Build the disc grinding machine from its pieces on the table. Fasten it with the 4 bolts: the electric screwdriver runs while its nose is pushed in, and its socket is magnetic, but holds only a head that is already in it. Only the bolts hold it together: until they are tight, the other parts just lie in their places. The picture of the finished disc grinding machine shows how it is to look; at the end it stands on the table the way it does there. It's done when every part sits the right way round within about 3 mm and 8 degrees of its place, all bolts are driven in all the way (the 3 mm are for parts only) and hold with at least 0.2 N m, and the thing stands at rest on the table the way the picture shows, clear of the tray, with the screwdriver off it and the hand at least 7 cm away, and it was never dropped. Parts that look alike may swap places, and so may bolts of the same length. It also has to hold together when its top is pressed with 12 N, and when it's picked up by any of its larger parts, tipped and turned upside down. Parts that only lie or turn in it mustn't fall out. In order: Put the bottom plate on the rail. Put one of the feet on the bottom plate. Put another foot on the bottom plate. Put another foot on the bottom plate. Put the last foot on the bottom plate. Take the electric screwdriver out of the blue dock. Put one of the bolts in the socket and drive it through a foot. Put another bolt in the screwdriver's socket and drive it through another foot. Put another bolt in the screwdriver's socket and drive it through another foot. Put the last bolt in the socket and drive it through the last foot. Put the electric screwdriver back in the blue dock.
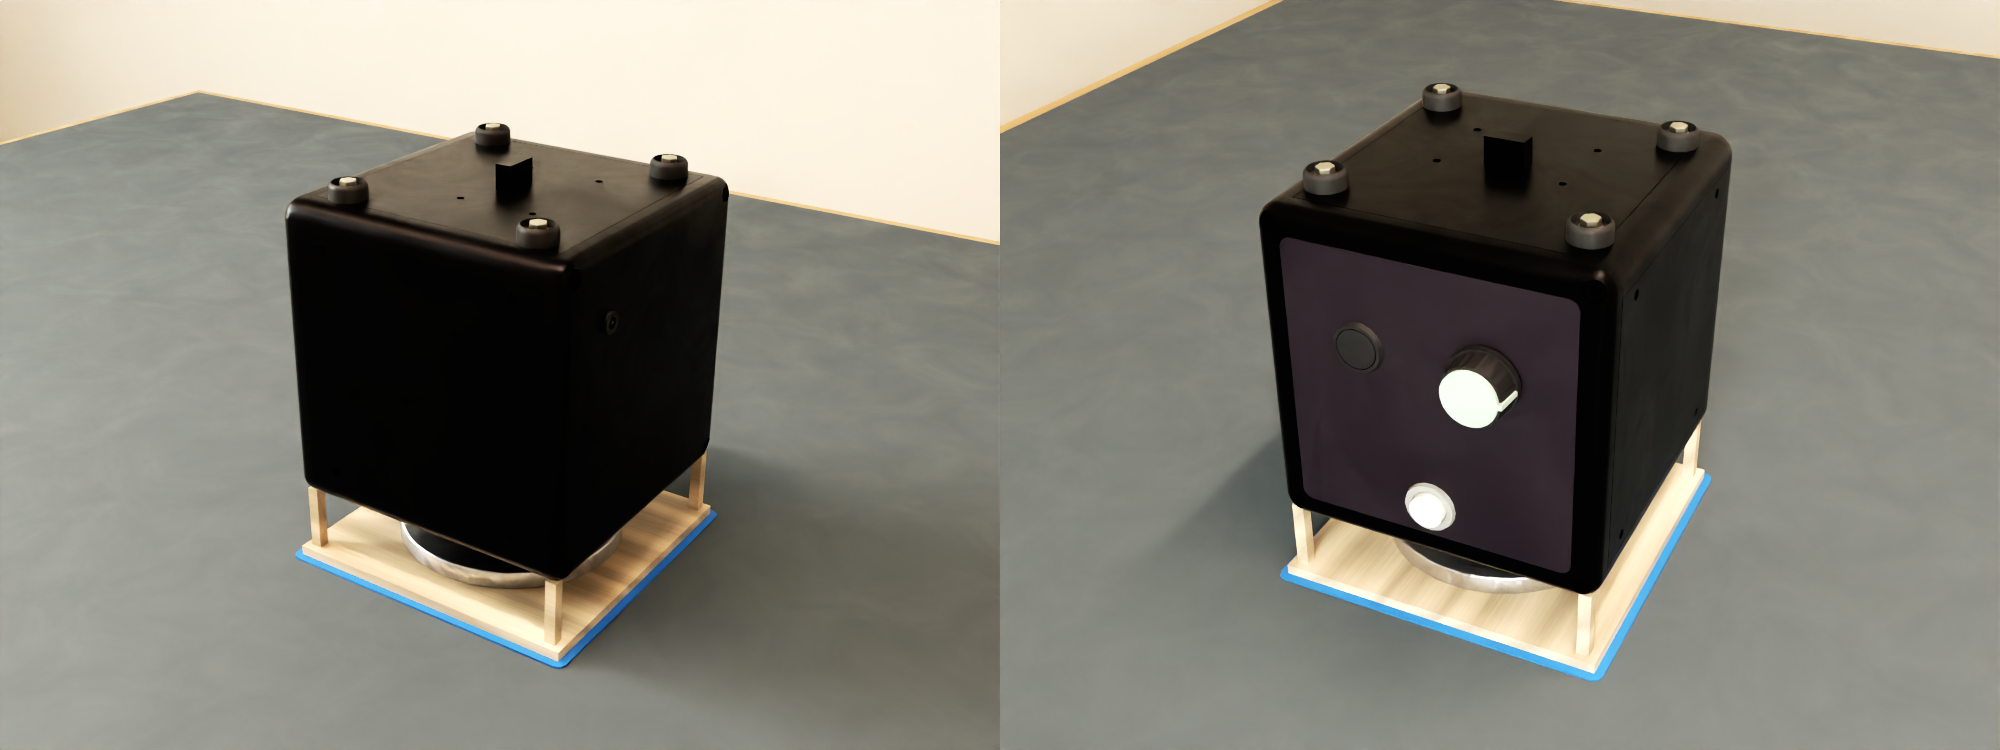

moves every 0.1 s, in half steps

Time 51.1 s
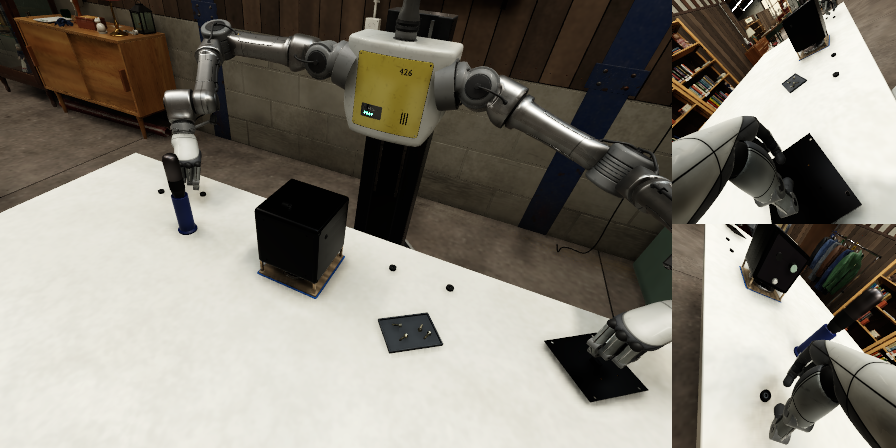C538 R406641465497600498533499406014t516529622i518573624m507547580r489544572e405563571 L638637336499600500598501520011t517469622i518430623m506453580r489457572e672585424

R512504509505498493500
hold
hold
hold
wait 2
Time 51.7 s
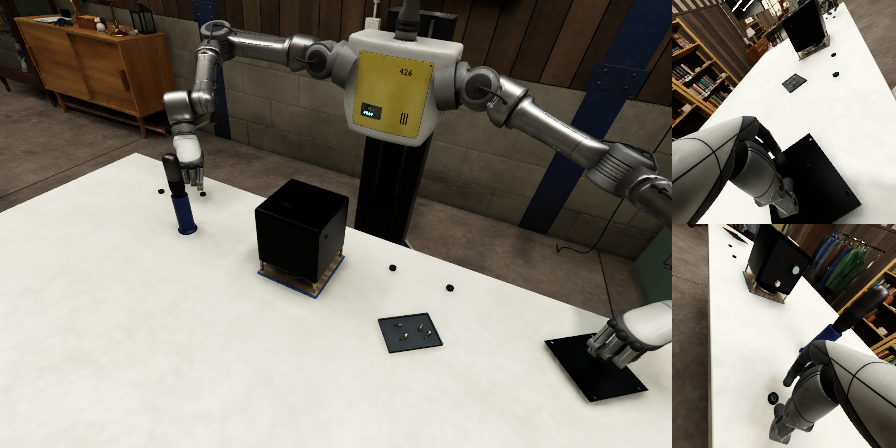C538 R408642465500600500534500406014t516529622i518573624m507547580r489544572e405563571 L638637336499600500598501520011t517469622i518430623m506453580r489457572e672585424

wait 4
L499502502
L499508504
L501514503
L502520501497502501500
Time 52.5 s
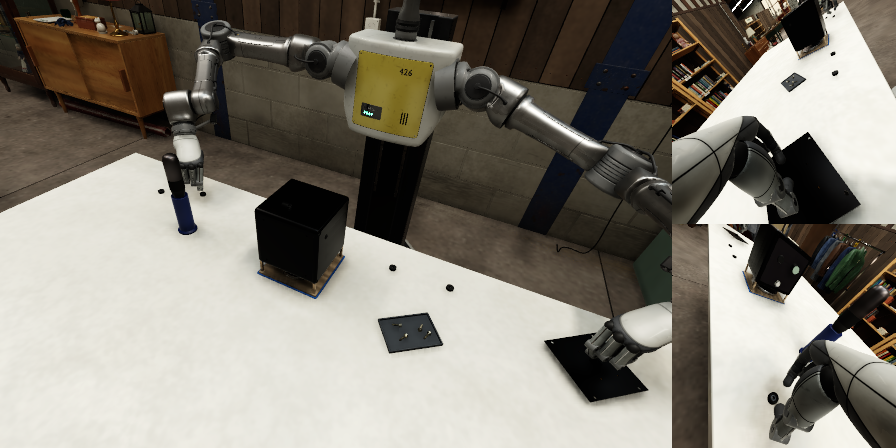C538 R408642465500600500534500406014t516529622i518573624m507547580r489544572e405563571 L638639337499600500598501520011t517469622i518430623m506453580r489457572e672586424

L500522500
L501520503500500500500
L501518503
L501514503
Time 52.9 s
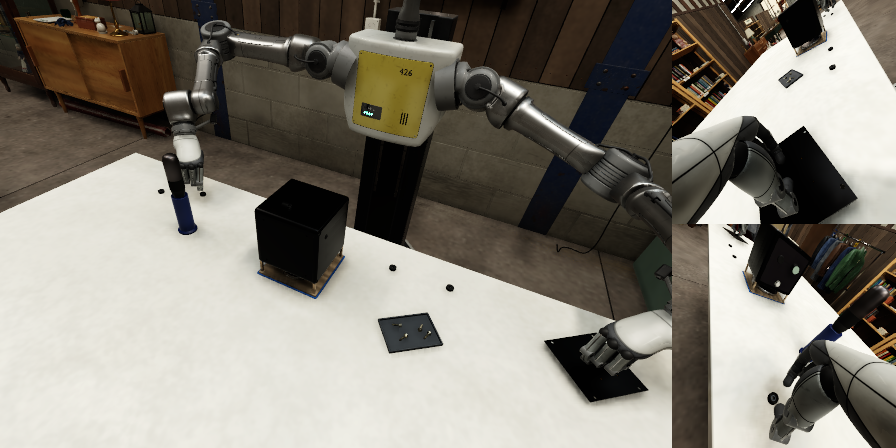C538 R408642465500600500534500406014t516529622i518573624m507547580r489544572e405563571 L638644337499600500598501519011t517469622i518430623m506453580r489457572e671589424

L499508502
L499504502
hold
hold
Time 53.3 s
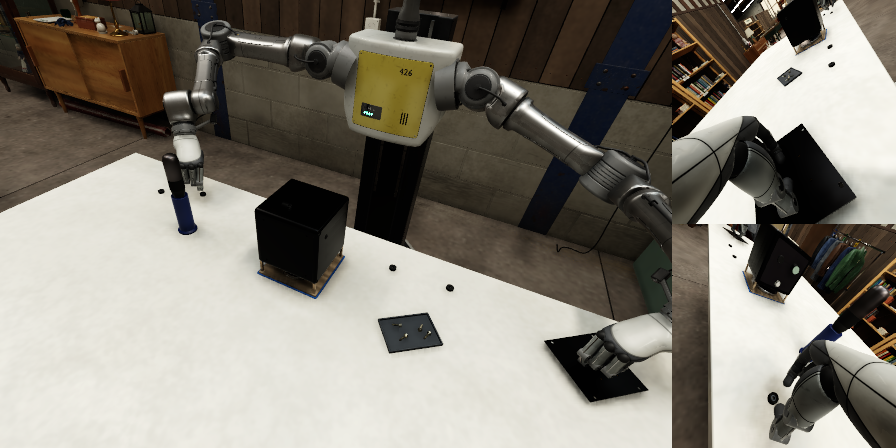C538 R408642465500600500534500406014t516529622i518573624m507547580r489544572e405563571 L638646337499600500598501519011t517469622i518430623m506453580r489457572e671590424

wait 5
L502500501
hold
L499500502
hold
Li499500501
hold
hold
Lt500497500i500502500
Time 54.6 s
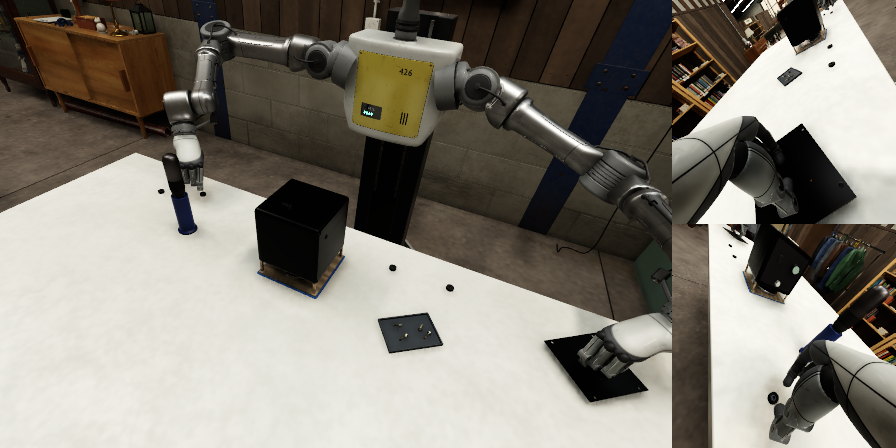C538 R408642466500600500534500406014t516529622i518573624m507547580r489544572e405563571 L638646336499600500598501519010t517469622i518431623m507453580r489457572e671590424

Lt501496500i501504500
Lt501495500
Lt501495500i501504500
Lt501496500i500504500
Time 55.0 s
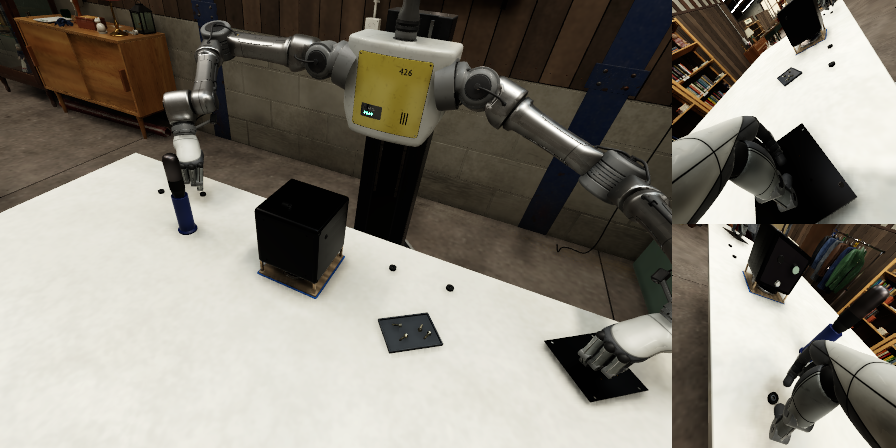C538 R408642466500600500534500406014t516529622i518573624m507547580r489544572e405563571 L638646336499600500598501519003t517463622i519435623m507453580r489457572e670590424

Lt501496500
Lt501496500i499499500
Lt501496500
Lt500499500
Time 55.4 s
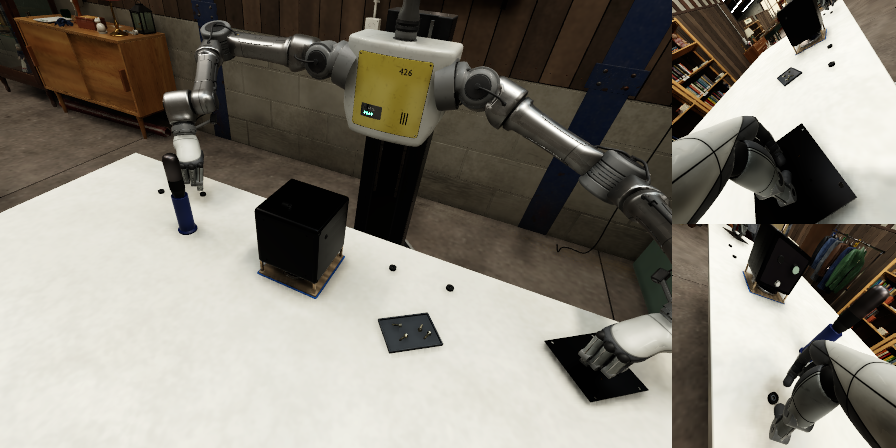C538 R408642466500600500534500406014t516529622i518573624m507547580r489544572e405563571 L638646336499600500598501519000t518459622i519435623m507453580r489457572e671590424

Lt500498499i500503499m500500499r500500499
Lt500497499i501506499m500500497r500500497
Lt500497499m500500496
Lt500496498m500500496r500500497
Lt500494498i500505498m500500497r500500497
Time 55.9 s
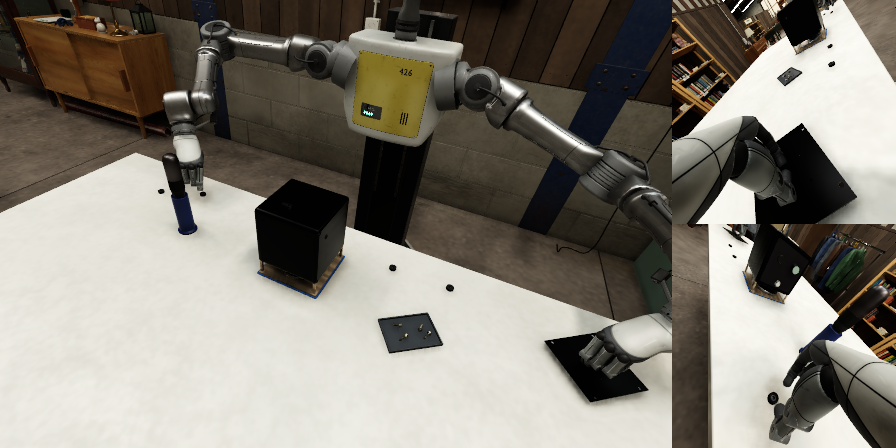C538 R408642465500600500534500406014t516529622i518573624m507547580r489544572e405563571 L638646336499600500598501519000t518458622i519438623m507453576r489457568e670590424

Lt501493498i501505498m500500497r500500497
Lt501493498i501506498m500500497r500500497
Lt500492497i501507497m500500497r500499497
Lt501492497m500500497r500499497
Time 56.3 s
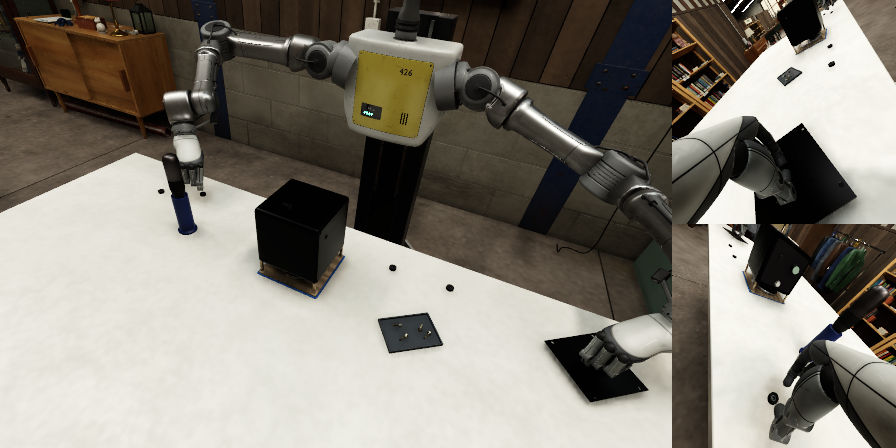C538 R408642465500600500534500406014t516529622i518573624m507547580r489544572e405563571 L638646336499600500598501519000t518457622i519438623m507453572r489456564e671590424

Lt500492497m500500497r500499497
Lt500492497m500499497
Lt500492497r500499498
L499500502t500492497m500499498
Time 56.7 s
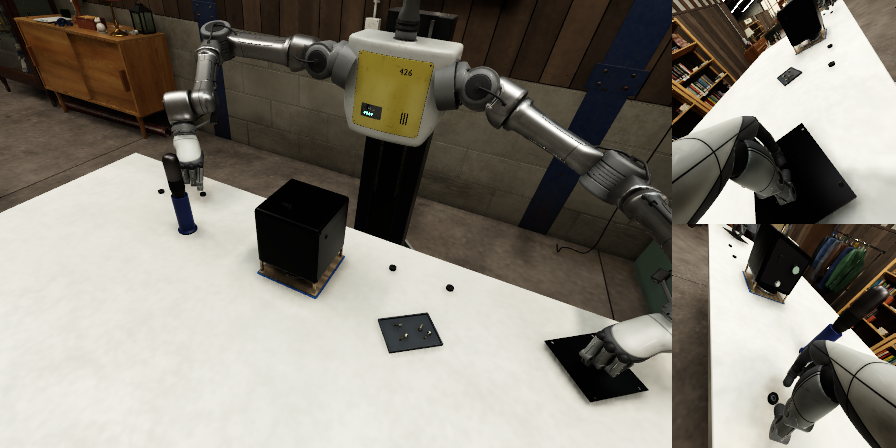C538 R408642466500600500534500406014t516529622i518573624m507547580r489544572e405563571 L638646336499600500598501519000t518457622i519438623m507452568r489454561e671590424

Lt500492497m500499499r500498499
Lt500492497
L499498502t500492497
L501494503t500492497
L501486503t500492497
L499476502t500492497
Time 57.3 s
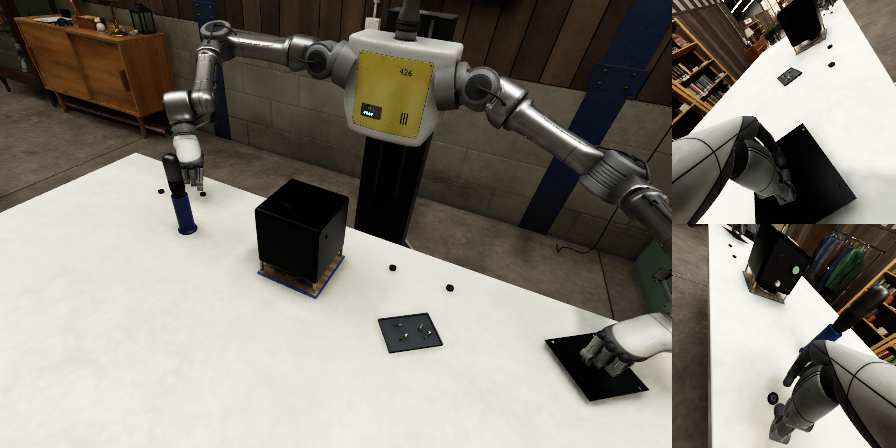C538 R408642465500600500534500406014t516529622i518573624m507547580r489544572e405563571 L638645336499600500598501519000t518457622i519438623m507451568r489453560e671590424

L499470502t500492497
L499470502t500492497
L499478502t500492497
Lt500492497
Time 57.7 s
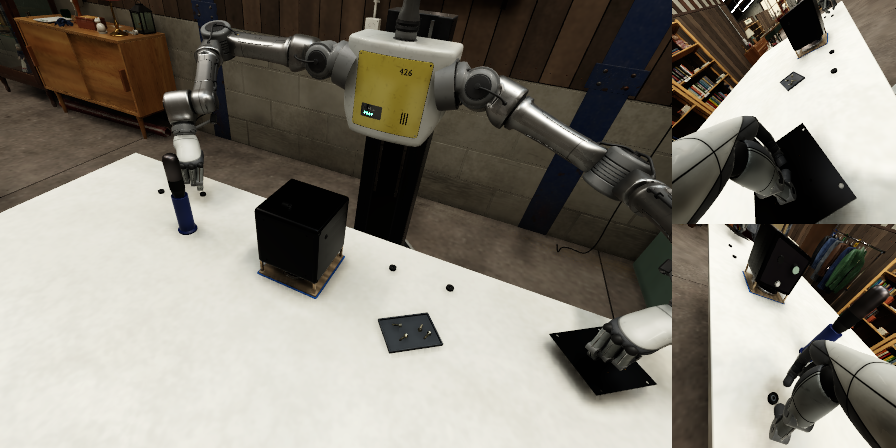C538 R408642466500600500534500406014t516529622i518573624m507547580r489544572e405563571 L638640336499600500598501519000t518457622i519438623m507451568r489453560e672587424

Lt500492497
Lt500492497
Lt500492497
Lt500492497
Lt500492497
Lt500492497
Lt500492497
Lt500492497
Lt500492497
Lt500492497
Lt500492497
Lt500492497
Lt500492497
Lt500492497
L499496502t500492497
L494490504t500492497
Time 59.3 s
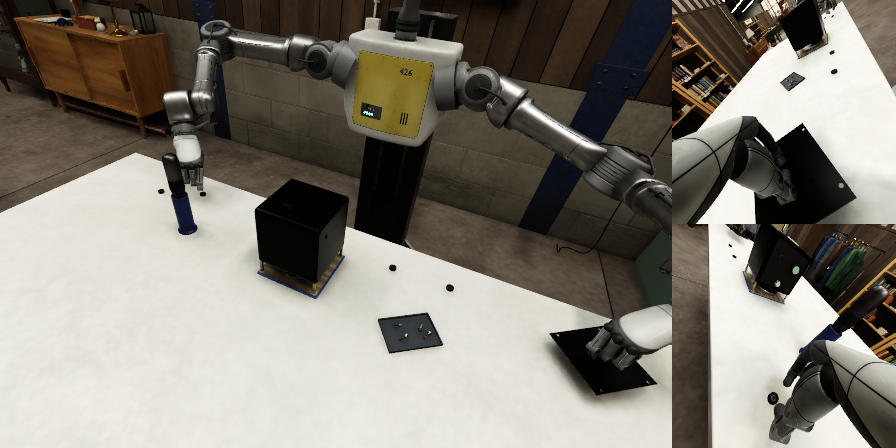C538 R408642465500600500534500406014t516529622i518573624m507547580r489544572e405563571 L638640336499600500598501519000t518457622i519438623m507451568r489453560e672587424

L489482507500502500500t500492497
L479472509500504500500t500492497
L469460514500506500500t500492497
L458452521500506500500t500492497
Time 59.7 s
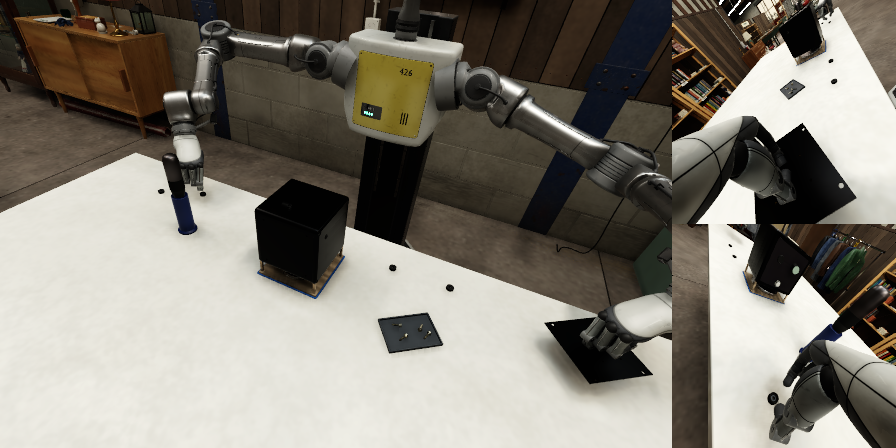C538 R408642465500600500534500406014t516529622i518573624m507547580r489544572e405563571 L633633339499600500599501516000t518457622i519438623m507451568r489453560e673585424

L450446524500508500500t500492497
L443442526499508502500t500492497e505476498
L437442526499508502500t500492497
L434446529502510501500t500492497
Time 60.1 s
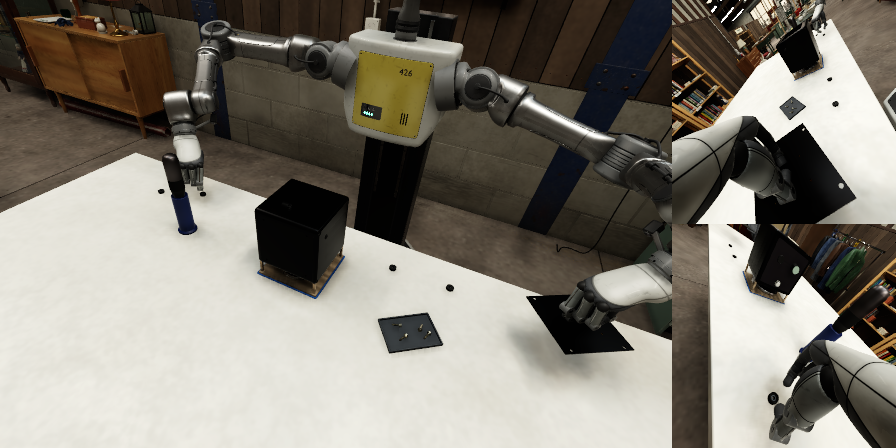C538 R408642466500600500534500406014t516529622i518573624m507547580r489544572e405563571 L620621344500600500600500510000t518457622i519438623m507451568r489453560e674580425

L432450528502510501500t500492497
L430450527499510502500t500492497
L430452527499510502500t500492497
L429456529501508503500t500492497
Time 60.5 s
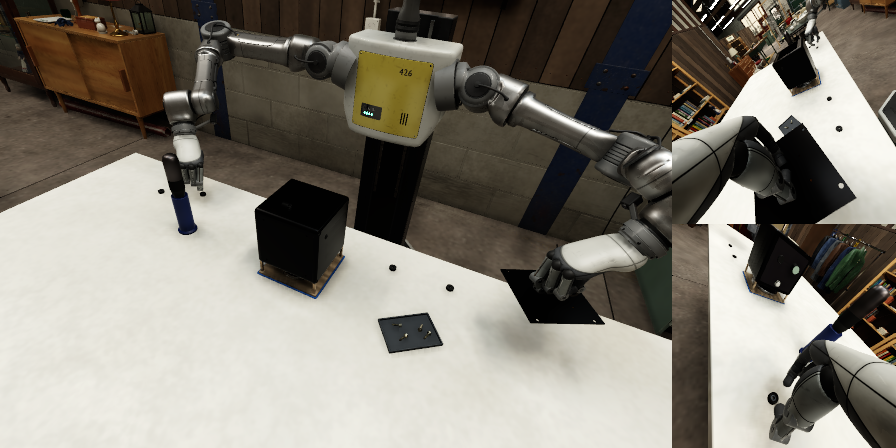C538 R408642465500600500534500406014t516529622i518573624m507547580r489544572e405563571 L604611350500600500600500502000t518457622i519438623m507451568r489453560e672578422

L429460531501508503500t500492497
L428462533502510501500t500493497
L428462533502510501500t500493497i501508497
L423462533499508502500t500492497
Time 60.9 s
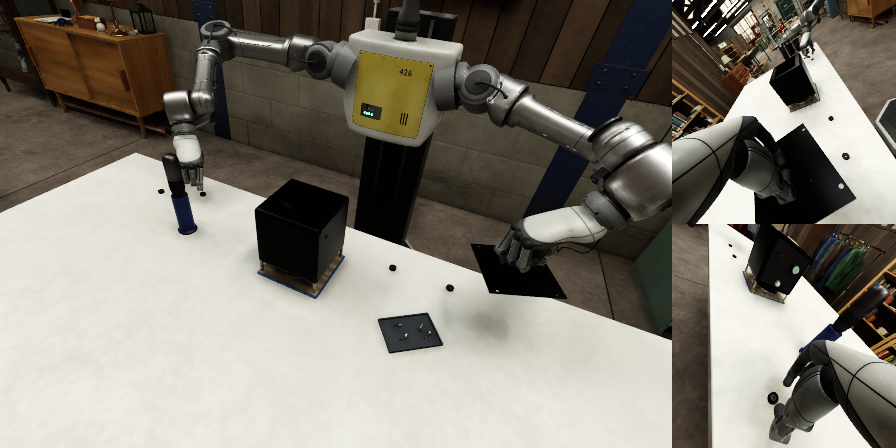C538 R408642465500600500534500406014t516529622i518573624m507547580r489544572e405563571 L588603357500600500600500496000t518457622i519438623m507451568r489453560e668577417

L422464533499508502500t500492497
L422468533501510503500t501492497
L422468533501510503500t501492497
L423470533500510500500t501492497
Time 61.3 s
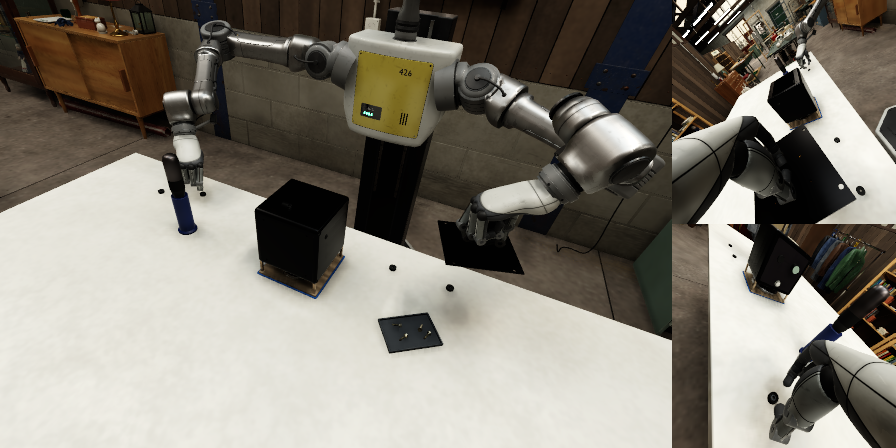C538 R408642465500600500534500406014t516529622i518573624m507547580r489544572e405563571 L571596364499600500599501488000t518457622i519438623m507451568r489453560e659577410

L423472533500510500500t501492497e453496465
L422474533501508503500t501492497
L422474531501508503500t501492497
L422478531499510502500t501492497
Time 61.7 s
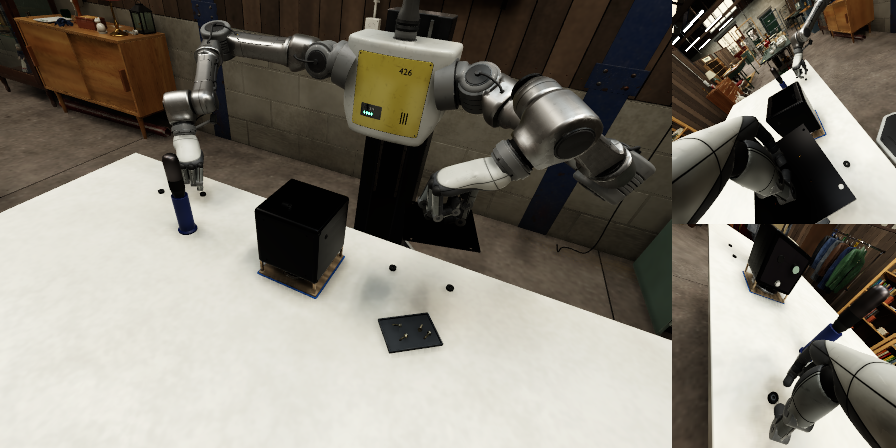C538 R408642466500600500534500406014t516529622i518573624m507547580r489544572e405563571 L553591371500600501598501481000t518457622i519438623m507451568r489453560e648577402

L420478530499510502500t501492497
L420480532499508502500t501492497
L419482534499508502500t501492497
L418486536499510502500t501492497
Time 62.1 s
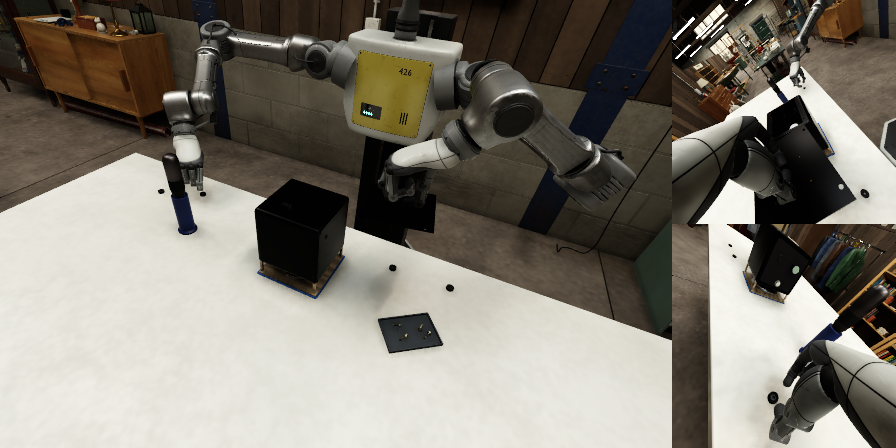C538 R408642466500600500534500406014t516529622i518573624m507547580r489544572e405563571 L535587378499600500597501475000t518457622i519438623m507451568r489453560e634576395

L420488536501510503500t501492497
L420492536501510503500t501492497
L421494534499508502500t501492497
L423496535499508502500t501492497
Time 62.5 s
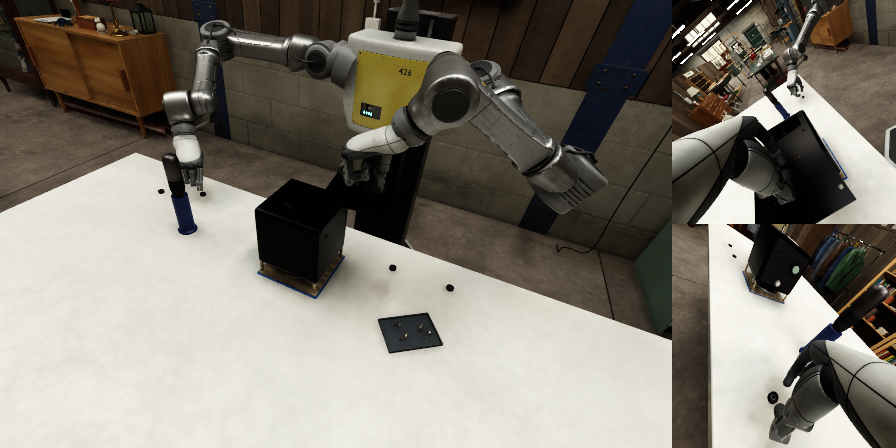C538 R408642466500600500534500406014t516529622i518573624m507547580r489544572e405563571 L517586386499600501595501468000t518457622i519438623m507451568r489453560e617576391

L425500536499510502500t501492497
L427506537499510502500t501492497
L430512533499508502500t501493497
L441518525499508502500t501493497
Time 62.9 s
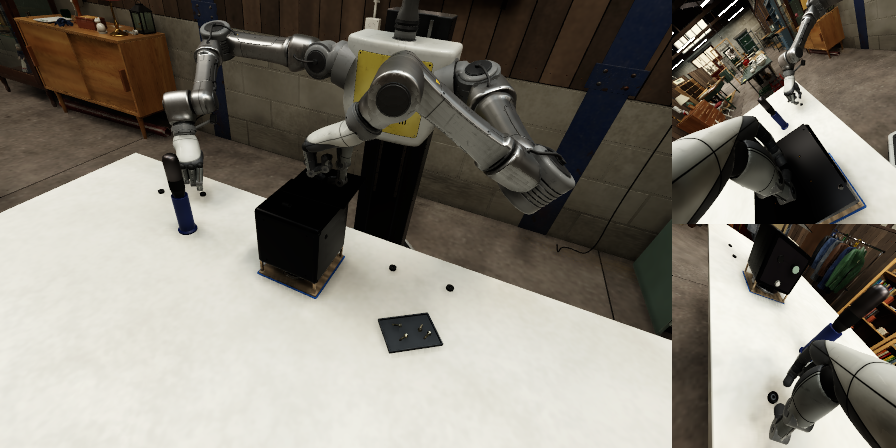C538 R408642466500600500534500406014t516529622i518573624m507547580r489544572e405563571 L500589393499600501592501461000t518457622i519438623m507451568r489453560e602577390

L455522517499508502500t501492497
L472526513t501492497
L486528510499502502500t501493497
L494526504499502502500t501493497
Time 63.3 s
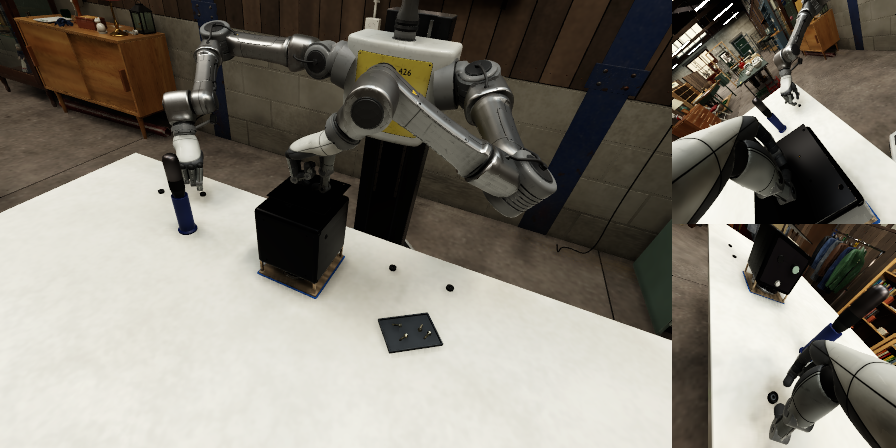C538 R408642466500600500534500406014t516529622i518573624m507547580r489544572e405563571 L494595396499600501591501458000t518457622i519438623m507451568r489453560e595580390

L499524502t501493497
L500520500t501493497
L502516501t501493497
L502510501t501493497
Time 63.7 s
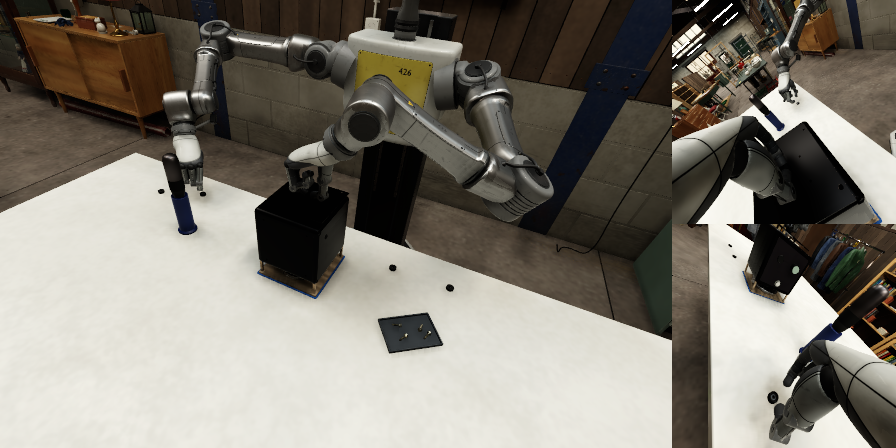C538 R408642466500600500534500406014t516529622i518573624m507547580r489544572e405563571 L494599396499600501591501458000t518457622i519438623m507451568r489453560e595583391

L502504501t501493497
L504500501t501492497
Lt501492497
Lt501493497
L502498501t501493497
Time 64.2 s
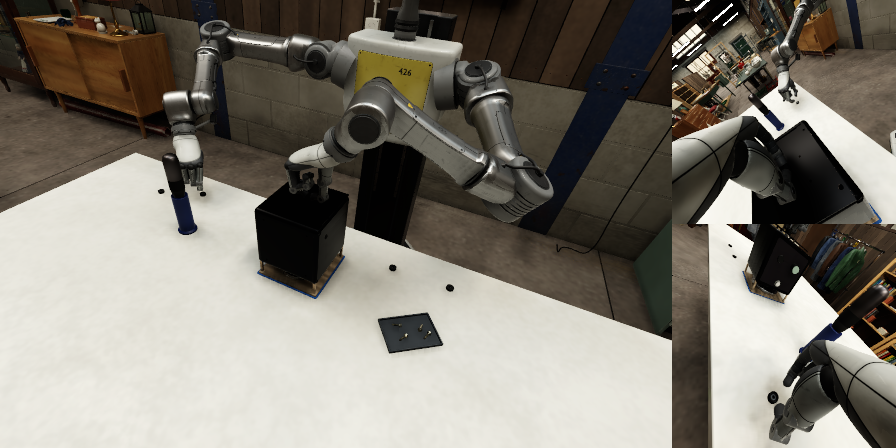C538 R408642466500600500534500406014t516529622i518573624m507547580r489544572e405563571 L494600395499600501591502458000t518457622i519438623m507451568r489453560e596584391

Lt501493497
Lt501493497
Lt501493497i502508496
Lt501493497
Lt500493497
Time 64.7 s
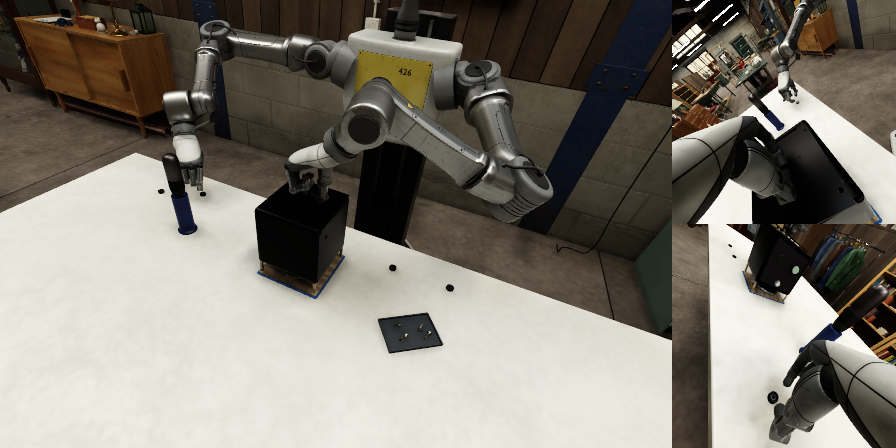C538 R408642466500600500534500406014t516529622i518573624m507547580r489544572e405563571 L494600395499600501591502458000t518457622i520438623m507451568r489453560e595584391

L501498503501500498500t501493497
L499498502t501493497
L497498503501500496500t501493497
L495500502502498494500t501493498
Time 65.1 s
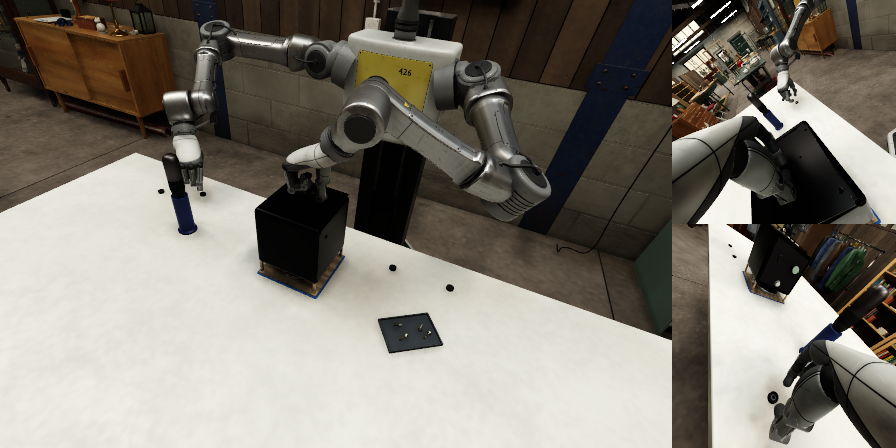C538 R408642466500600500534500406014t516529622i518573624m507547580r489544572e405563571 L493600396501600502591500458000t518457622i520438623m507451568r489453560e594583391

L495502502502498494500
L499504502501498496500
L502502501t501492497
L502502501t501492497
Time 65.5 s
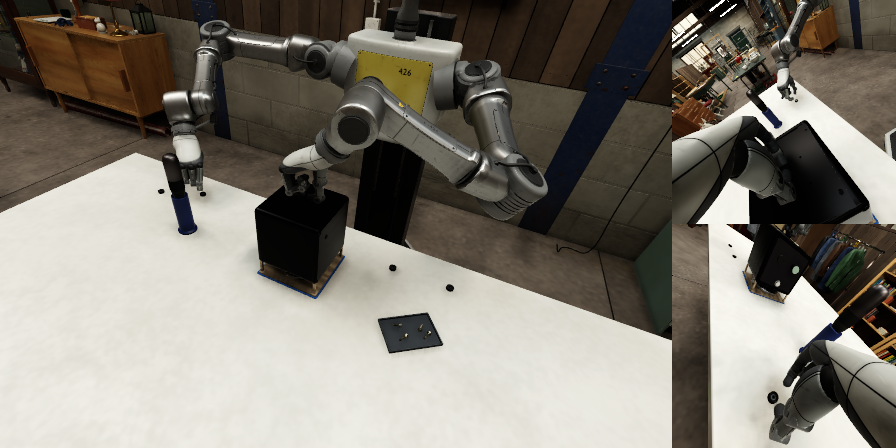C538 R408642466500600500534500406014t516529622i518573624m507547580r489544572e405563571 L492601396504600503591498459000t518457622i520438623m507451568r489453560e592582391

L502502501t501492497
hold
L501500498
L501500496
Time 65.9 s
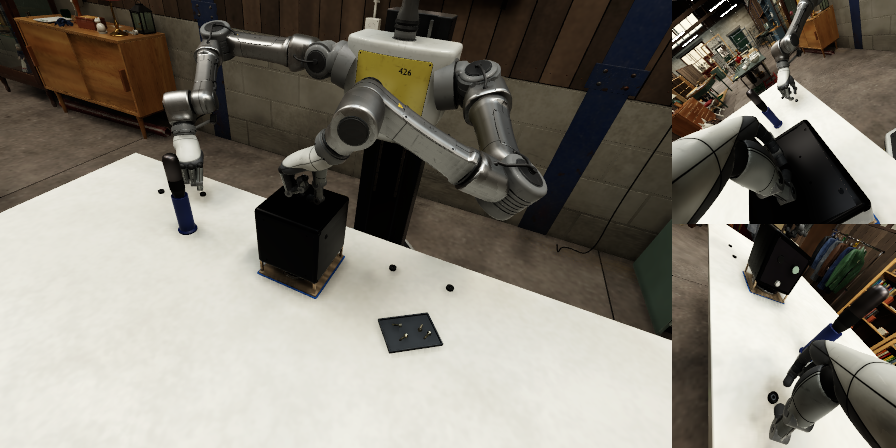C538 R408642466500600500534500406014t516529622i518573624m507547580r489544572e405563571 L492602396504600503591498459000t518457622i520438623m507451568r489453560e592583391

L501502496
L501502498
L499502497
R502498501 L498502499499502502500
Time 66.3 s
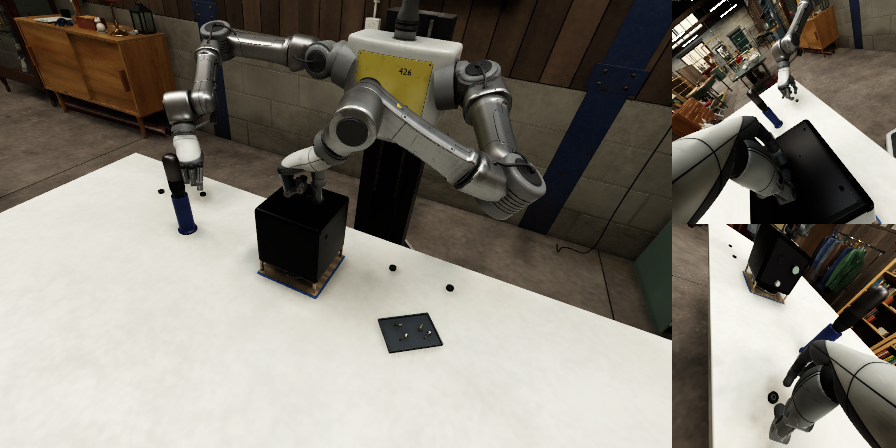C538 R408642466500600500534500406014t516529622i518573624m507547580r489544572e405563571 L491602395503600503591498459000t518457622i520438623m507451568r489453560e592583391

L499502502
L500502504499502502500
L499500504t501492497
L499500504499502502500t501492497
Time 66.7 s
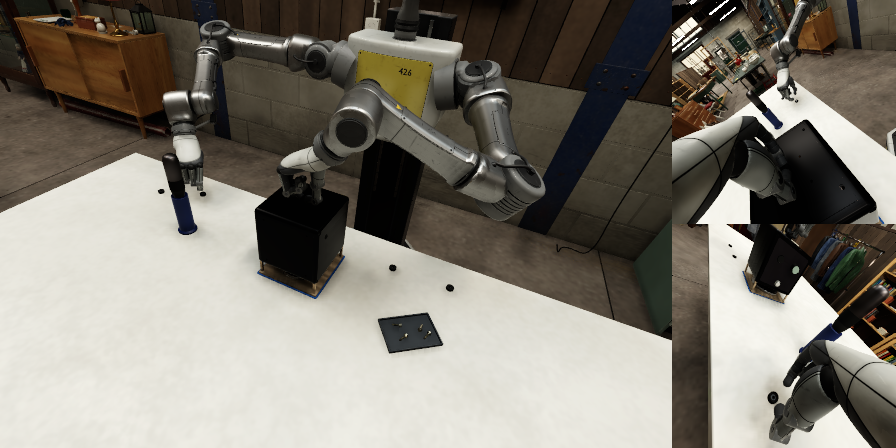C538 R408642466500600500534500406015t516529622i518573624m507547580r489544572e405563571 L491602396502600502591499458000t518457622i520440622m507451568r489453560e591583391

L500500504499502504500t501491497i500506498
L502500505499500504500t501491497
L505500504499500504500t501491496
L506500502500500504500t501491496
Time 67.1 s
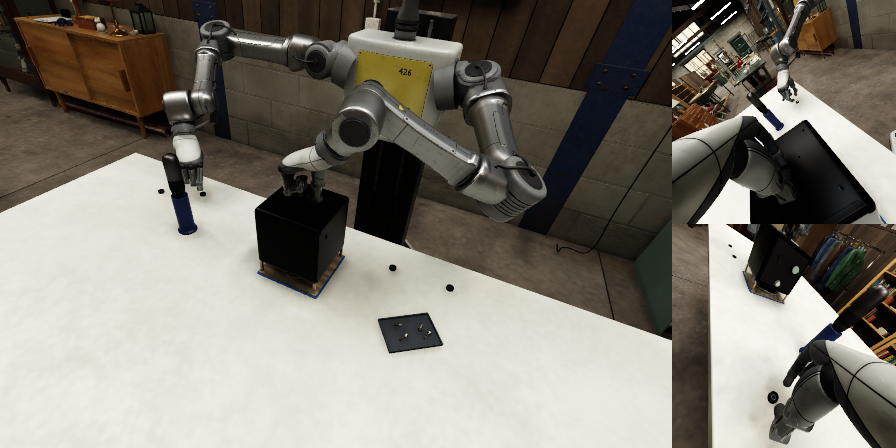C538 R408642466500600500534500406015t516529622i518573624m507547580r489544572e405563571 L491602396499600501590501457000t518457622i519440623m507451568r489453560e593584392

L506500502t501491496i501507497
Lt501491497
L503502499t501491497
Lt501491497
Lt501491497
Lt501491497
Lt501495498i501504498
Lt500499500i500501500
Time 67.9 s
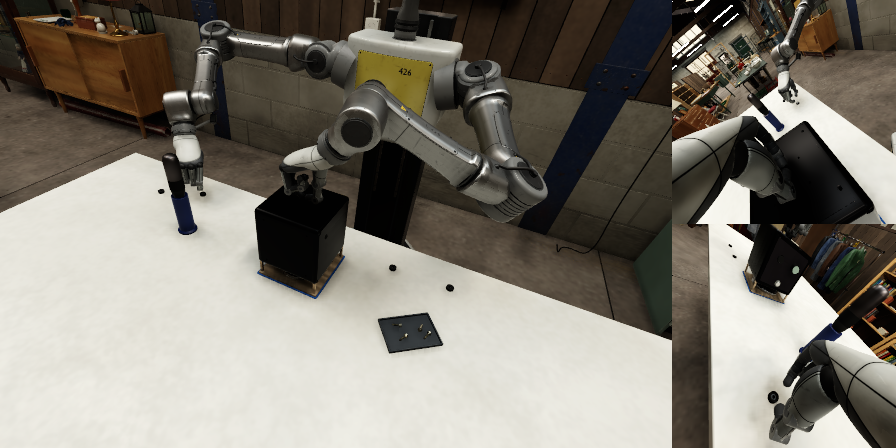C538 R408642466500600500534500406015t516529622i518573624m507547580r489544572e405563571 L491602396499600502590502457000t519456622i519440623m507451568r489453560e593584392

Lt500501500i500499500
L502502501
Lt500502500i500499500
Lt500503500i500498500m500500501r500501501
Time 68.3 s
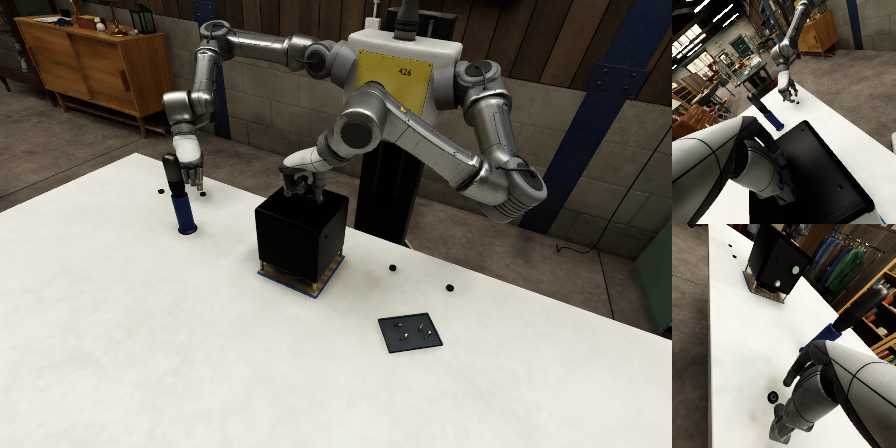C538 R408642466500600500534500406015t516529622i518573624m507547580r489544572e405563571 L491602396499600502590502457000t518457622i519439623m507451568r489453560e593585392

Lt499507500i499494500m500501502r500501502
Lt498511500i498489501m500501506r500502505
Lt498515500i498485501m500502508r500502507
Lt498514500i498485500m500501508r500502507
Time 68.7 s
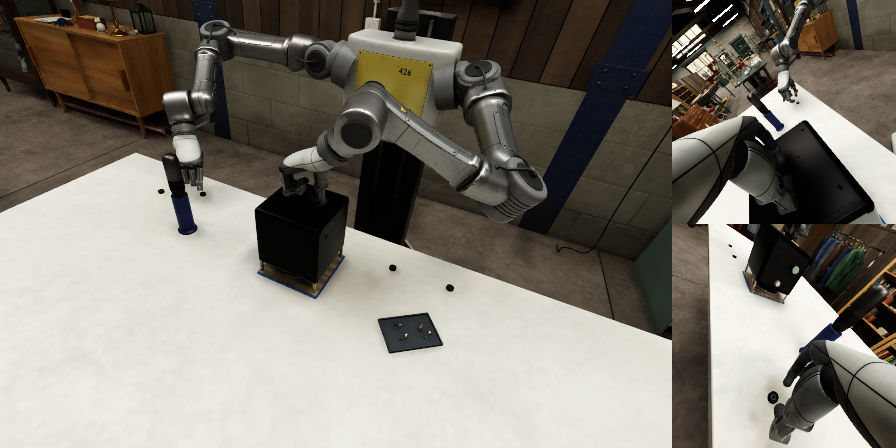C538 R408642466500600500534500406015t516529622i518573624m507547580r489544572e405563571 L491602396499600502590502457011t517468622i518429623m507453574r489456565e593585392

Lt499507500i498488500m500500506r500501505
Lt500502500i499494500r500500503
Lt500498501i500502501m500500502r500500502
L502498501
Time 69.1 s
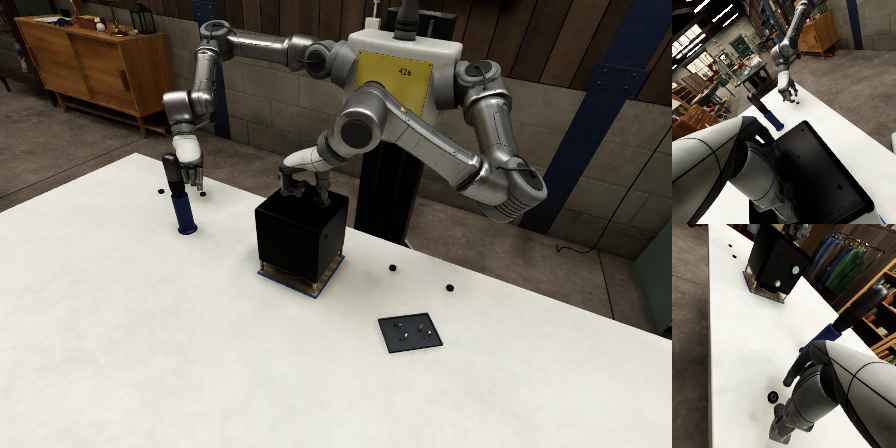C538 R408642466500600500534500406015t516529622i518573624m507547580r489544572e405563571 L491602396499600502590502457023t516475622i517419623m507453580r489456571e593585392

Lt500498500i500504500
Li500505500
L504498501t500498499i500502499
L504496501t501494499i501504499m500500498r500500498
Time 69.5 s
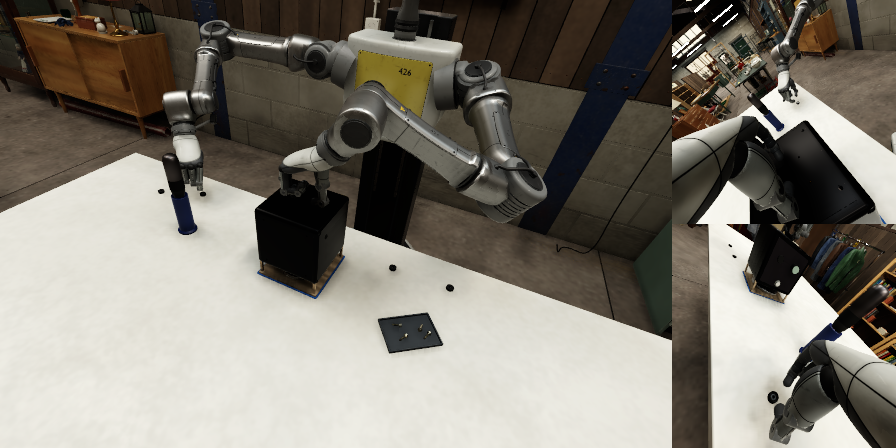C538 R408642466500600500534500406015t516529622i518573624m507547580r489544572e405563571 L491602396499600502590502457018t516473622i517424623m507453580r489457571e593585392

L503492499t501491498i501507498m500500496r500500497
L503488499t500492498i501507498r500500497
L502482501t499504501i499499501m500500502r500500502
L503476499i499496502m500500502
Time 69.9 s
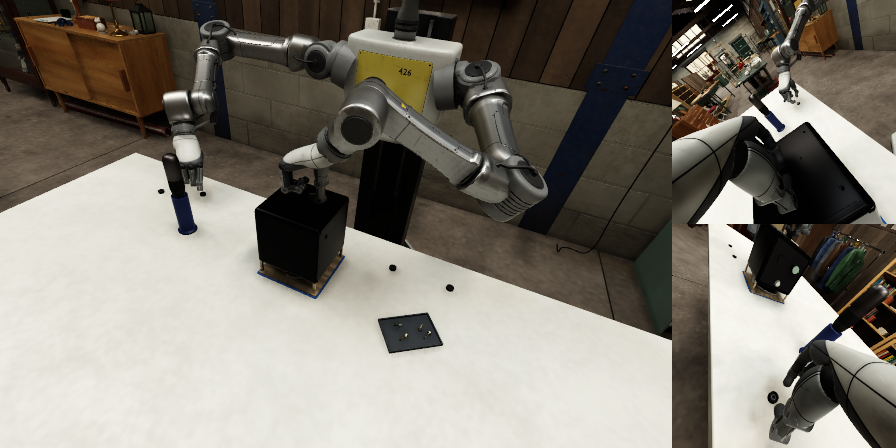C538 R408642466500600500534500406015t516529622i518573624m507547580r489544572e405563571 L491600396499600502590502457008t517466620i518430622m507453577r489457569e593583391

L501472496m500500502
L500470494m500500501
L498472493
L500478494t500501500
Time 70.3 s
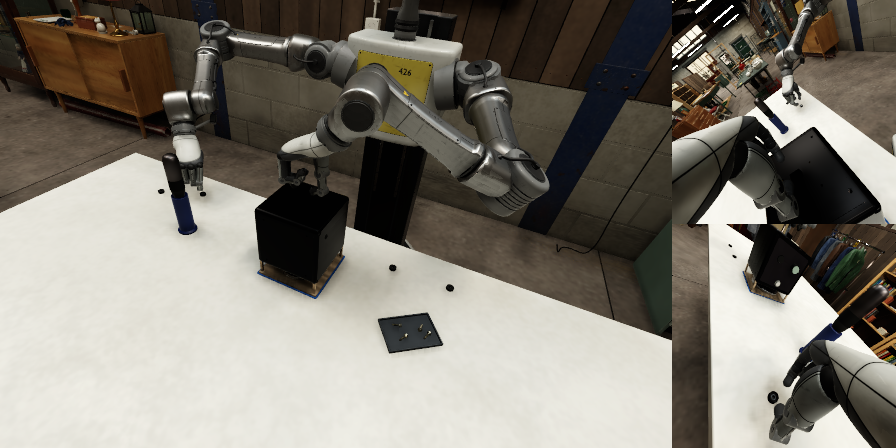C538 R408642466500600500534500406015t516529622i518573624m507547580r489544572e405563571 L491594394499600502590502457016t516472622i517426623m507453580r489456571e591579391

L501486496
hold
hold
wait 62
R504500501
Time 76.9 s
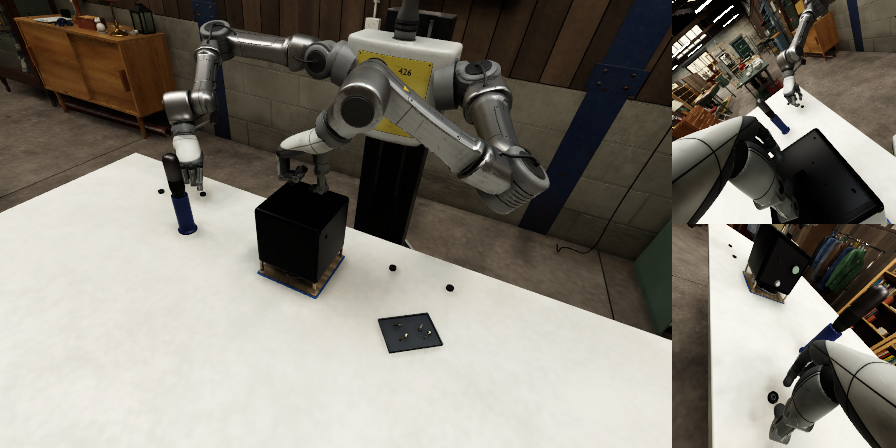C538 R408642466500600500534500406015t516529622i518573624m507547580r489544572e405563571 L490592394499600502590502457016t516472622i517426623m507453580r489456571e591578390

R504504500
R507510498
R509516499
R509518499
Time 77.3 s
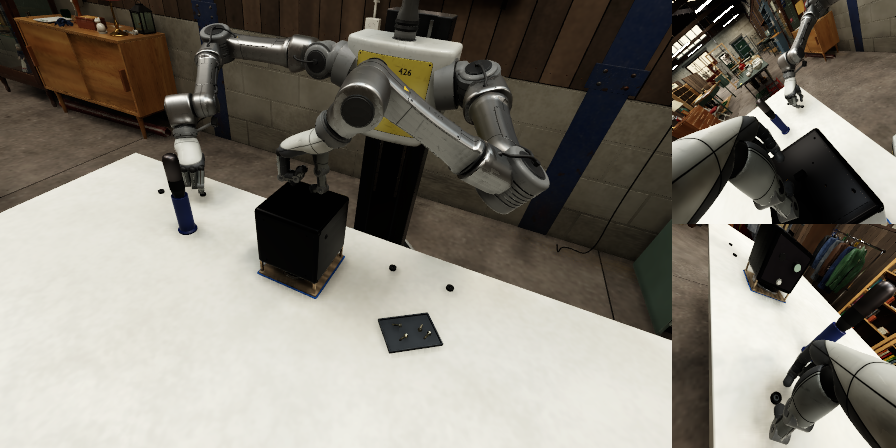C538 R409644465500600500534500406015t516529622i518573624m507547580r489544572e405566571 L490592394499600502590502457016t516472622i517426623m507453580r489456571e591578390

R506518500
R504514500500500500500
R504510501
R502506501
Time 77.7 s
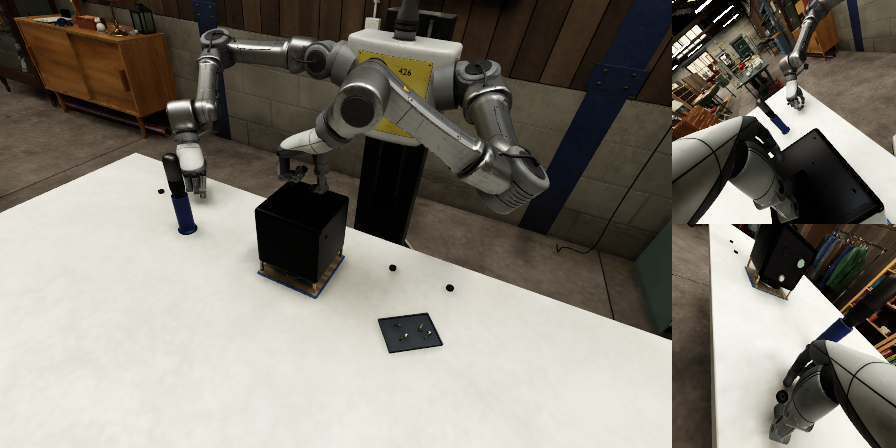C538 R409648465500600500534500406015t516529622i518573624m507547580r489544572e405569571 L490592394499600502590502457016t516472622i517426623m507453580r489456571e591578390

R501504503
hold
R501500503500500500500
hold
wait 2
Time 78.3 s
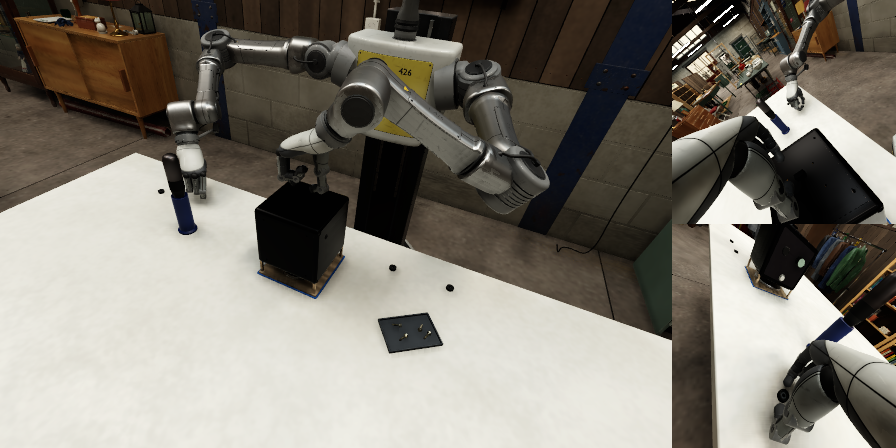C538 R409649465500600500534500406015t516529622i518573623m507547580r489544572e405570571 L490592394499600502590502457016t516472622i517426623m507453580r489456571e591578390

Rt500499500
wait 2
Rt500501500
Rt501505500i500496501
hold
R504500501t501505500i501495500
Rt501505500i501495500
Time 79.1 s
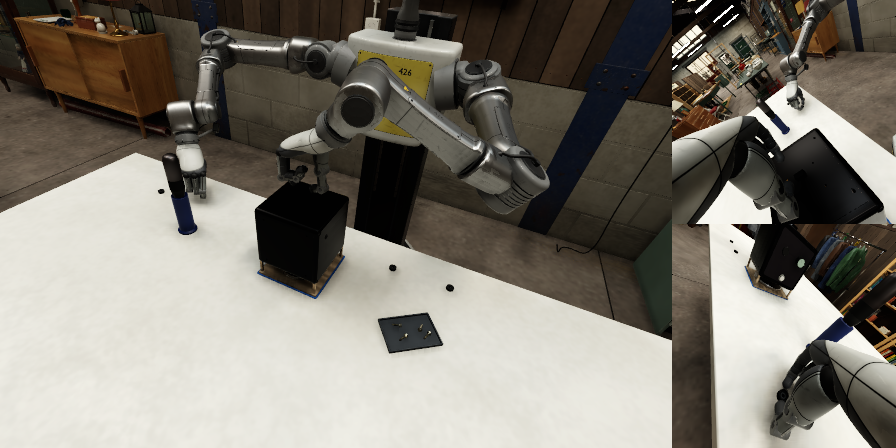C538 R409648465500600500534500406009t517533622i518570624m507547580r489544572e405570571 L490592394499600502590502457016t516472622i517426623m507453580r489456571e591578390

Rt501505500i501495500
R503500503t501505500i500495500
Rt500501500i500498500
Rt500503499i500498499m500500499r500500499
Rt501505498i501496498m500500496r500500497
